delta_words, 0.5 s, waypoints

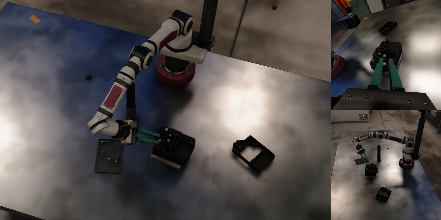R 41 1441 952, 80 57 18, -6 38 -92, 15. Camera 1568, 4 80 60, 100 -5 0

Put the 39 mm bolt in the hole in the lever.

R left 47 down 19 near 13 tipaway 16 cw 21 tipleft 21 close 3
